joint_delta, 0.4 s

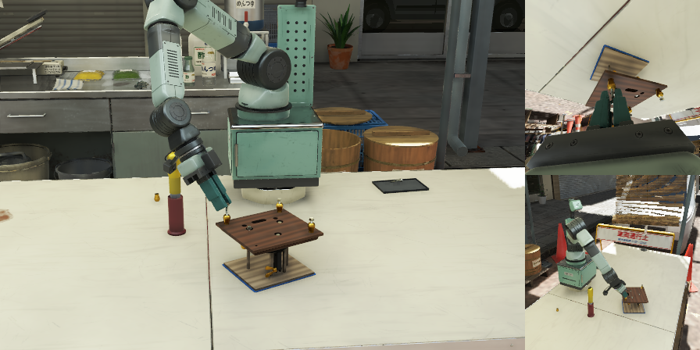R joints 57 51 34 108 17 31 -109, 455 -167 155, 27 49 -83, -87 49 1, 11. Camera 1838 -210 707, -94 9 -33, 9 100 1

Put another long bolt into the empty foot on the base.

R497512498496497493497489
